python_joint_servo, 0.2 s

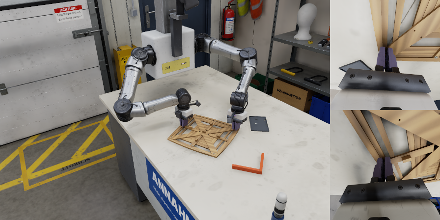R joints 53 41 -70 121 -116 99 152, 408 -155 30, -1 0 -100, 98 21 -1, 5. L joints 88 16 -111 74 94 -69 -18, 600 66 25, 1 0 -100, -97 -26 0, 5. Torso joints 238. Base. Camera 1524 -851 896, -77 40 -51, 49 87 -6
right.servo_j([0.931, 0.712, -1.217, 2.118, -2.018, 1.736, 2.647])
right.gripper.move(0.005)
left.servo_j([1.536, 0.273, -1.932, 1.285, 1.643, -1.199, -0.307])
left.gripper.move(0.005)
torso.move(0.238)
base.move(0.000, 0.000, 0.000)

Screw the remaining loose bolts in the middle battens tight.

right.servo_j([0.928, 0.714, -1.214, 2.122, -2.018, 1.739, 2.664])
right.gripper.move(0.017)
left.servo_j([1.519, 0.276, -1.939, 1.281, 1.636, -1.191, -0.328])
left.gripper.move(0.000)
torso.move(0.236)
